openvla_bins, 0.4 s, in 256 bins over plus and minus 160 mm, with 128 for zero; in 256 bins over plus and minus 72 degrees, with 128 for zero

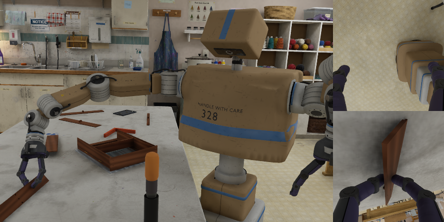R -462 248 997, 9 91 -41, 97 -18 -18, 7, tips 0 -11 146, 0 12 147. L 371 203 671, -3 97 23, -85 -15 50, 126, tips 0 75 146, 0 -74 147. Base. Camera 506, 3 -97 -23

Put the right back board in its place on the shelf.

128 128 128 128 128 128 0 128 137 124 128 115 121 128 128 128 128 128 128 255 128 128 128 128 128 128 128 128 128
